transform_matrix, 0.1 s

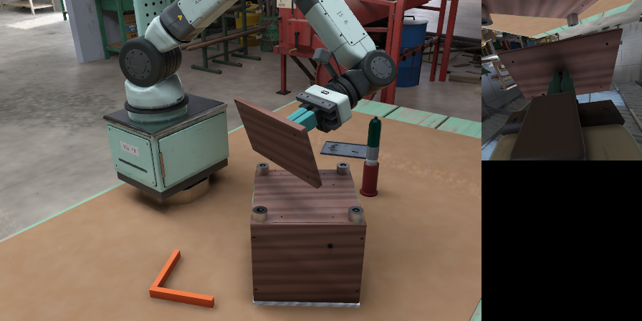R 448 -92 314, -27 -91 -31, 96 -29 1, 7. Camera 890 -694 634, -61 66 -45, 75 66 -4
matrix: 0.097 0.957 -0.274 0.448 0.298 -0.290 -0.909 -0.092 -0.950 0.007 -0.314 0.314; gripper: 0.007

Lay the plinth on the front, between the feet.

matrix: 0.205 0.920 -0.333 0.458 0.464 -0.391 -0.795 -0.085 -0.862 0.008 -0.507 0.305; gripper: 0.000
